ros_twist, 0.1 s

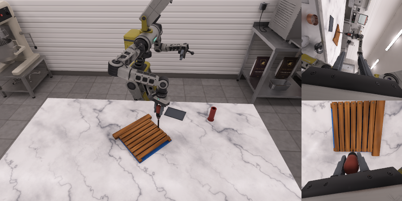R 301 -533 183, -7 -19 -98, -94 34 0, 32. L 309 142 238, 0 -100 1, 0 1 100, 40. Base. Camera 524 -1324 987, -25 72 -65, 95 32 -1

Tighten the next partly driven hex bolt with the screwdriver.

right_twist: {linear: {x: 0.001, y: -0.001, z: -0.013}, angular: {x: 0.00, y: 0.00, z: 0.00}}
right_gripper: {position: 0.000}
left_twist: {linear: {x: 0.000, y: 0.000, z: 0.000}, angular: {x: 0.00, y: 0.00, z: 0.00}}
left_gripper: {position: 0.040}
cmd_vel: {linear: {x: 0.000, y: 0.000}, angular: {z: 0.00}}
